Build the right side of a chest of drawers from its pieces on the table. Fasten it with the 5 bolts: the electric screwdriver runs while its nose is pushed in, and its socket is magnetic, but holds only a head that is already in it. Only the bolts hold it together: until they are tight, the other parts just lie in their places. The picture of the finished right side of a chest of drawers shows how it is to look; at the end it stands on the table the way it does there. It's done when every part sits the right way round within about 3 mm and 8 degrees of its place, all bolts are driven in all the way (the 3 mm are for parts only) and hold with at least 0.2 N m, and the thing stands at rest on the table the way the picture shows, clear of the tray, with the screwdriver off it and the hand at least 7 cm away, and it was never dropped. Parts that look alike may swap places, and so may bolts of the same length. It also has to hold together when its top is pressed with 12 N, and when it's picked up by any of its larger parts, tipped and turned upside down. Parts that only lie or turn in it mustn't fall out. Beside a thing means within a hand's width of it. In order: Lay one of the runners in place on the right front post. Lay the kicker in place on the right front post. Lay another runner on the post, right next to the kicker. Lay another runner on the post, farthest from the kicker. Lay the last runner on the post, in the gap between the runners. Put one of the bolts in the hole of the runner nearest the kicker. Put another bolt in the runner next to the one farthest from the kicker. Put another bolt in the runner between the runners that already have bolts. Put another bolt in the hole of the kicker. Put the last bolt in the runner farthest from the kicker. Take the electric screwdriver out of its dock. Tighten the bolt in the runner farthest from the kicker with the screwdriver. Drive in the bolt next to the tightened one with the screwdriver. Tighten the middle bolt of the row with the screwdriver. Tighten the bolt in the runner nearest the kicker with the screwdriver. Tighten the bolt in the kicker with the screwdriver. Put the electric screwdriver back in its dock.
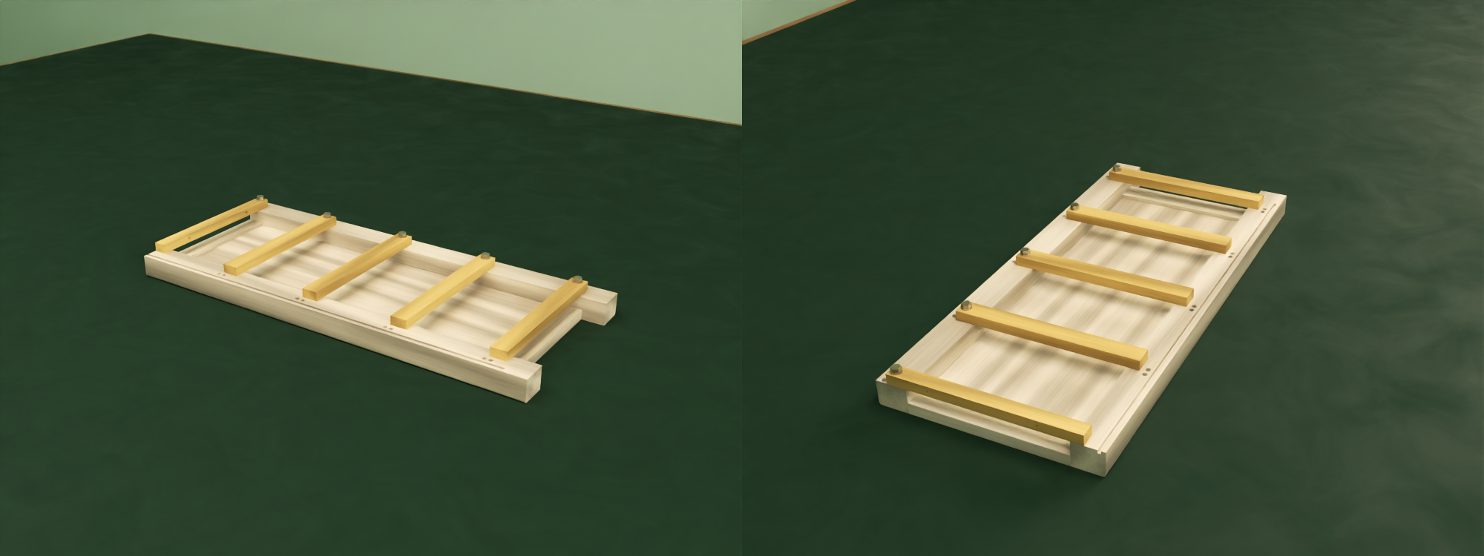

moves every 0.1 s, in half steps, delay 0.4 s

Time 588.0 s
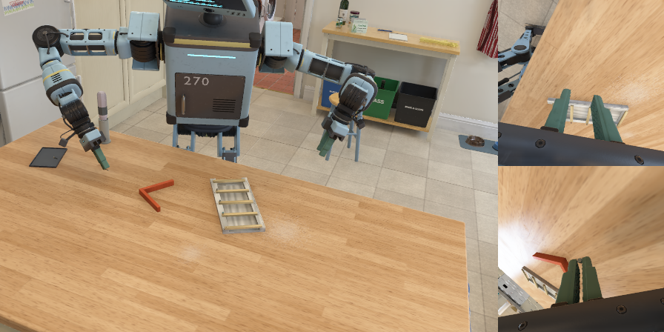C529 R400709608551579467450559563006e330626678 L578680615466594497507499400030e619637690

R581496454478476517500
R580496456478476517500
R582500456480474517500
R582498456480474516500
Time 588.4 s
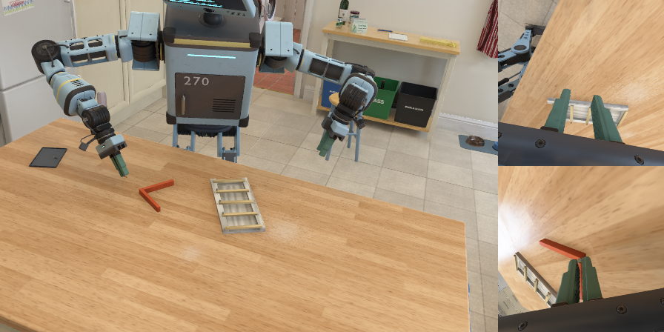C529 R416708600549579464435561545006e334632666 L578680615466594497507499400030e619637690

R582498455480476517500e558522425
R582498455480476517500
R584496455480476517500
R584496455480476517500
